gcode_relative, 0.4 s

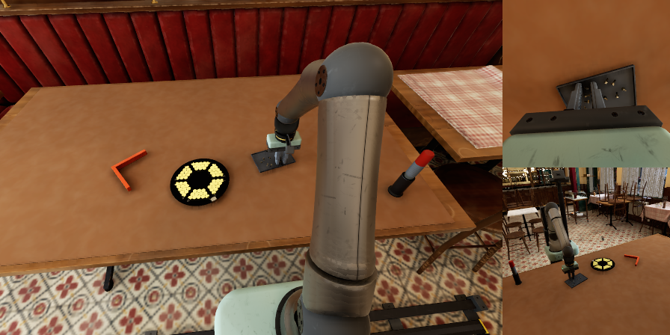R 555 -36 16, 0 0 -100, -4 100 0, 16. Base. Camera 9 141 651, 63 -7 -77, -12 -99 0

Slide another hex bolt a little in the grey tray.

G91 G1 X-0.1 Y0.0 Z-0.3 A0.0 B0.0 C0.0 S12.4
